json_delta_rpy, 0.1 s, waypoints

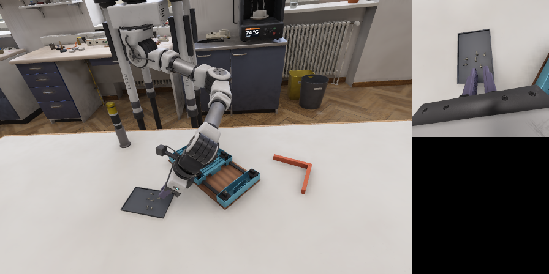R 740 141 41, -4 -61 -79, -100 6 0, 14. Base. Camera 1190 343 573, -81 -9 -58, -6 99 -8

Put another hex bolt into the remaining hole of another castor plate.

{"arm": {"position": {"x": -1.4, "y": -19.6, "z": -13.5}, "rotation": {"roll": 0.4, "pitch": 0.3, "yaw": 1.5}}, "base": {"forward": -0.5, "left": 0.1, "turn_left": 0.0}}
